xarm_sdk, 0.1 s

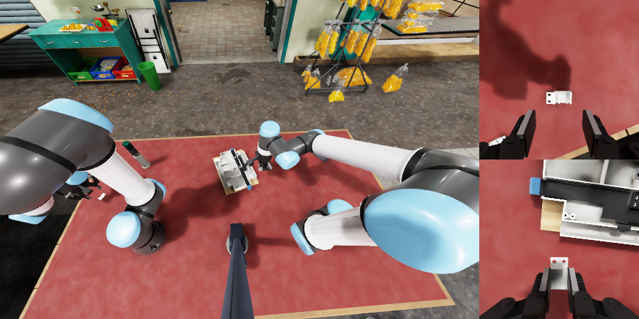R 352 -155 124, 1 -2 -100, 90 43 0, 17. L 284 737 73, 1 0 -100, -87 49 -1, 50. Camera -89 -5 852, 56 -4 -83, -6 -100 0
right.set_servo_cartesian([351.7, -155.4, 123.6, 179.9, 1.2, 115.4])
right.set_gripper_position(170)
left.set_servo_cartesian([284.3, 736.6, 72.5, -179.4, 0.6, -119.6])
left.set_gripper_position(496)

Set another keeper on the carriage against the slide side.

right.set_servo_cartesian([347.0, -122.0, 110.4, 179.7, 0.1, 109.4])
right.set_gripper_position(3)
left.set_servo_cartesian([284.2, 736.4, 72.4, -179.3, 0.6, -119.6])
